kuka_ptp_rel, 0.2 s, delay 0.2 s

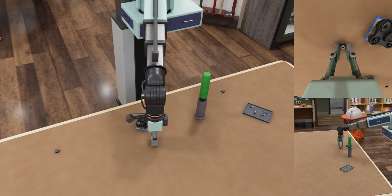R joints 25 74 82 84 1 -74 86, 600 -249 15, 0 1 -100, -94 35 0, 17. Torso joints 685. Base. Camera 1267 -573 879, -69 30 -66, 40 92 0

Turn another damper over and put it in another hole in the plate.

PTP_REL {A1 0.00, A2 2.43, A3 -5.3, A4 -5.2, A5 -0.01, A6 -2.47, A7 -0.48}
GRIP(11.6)
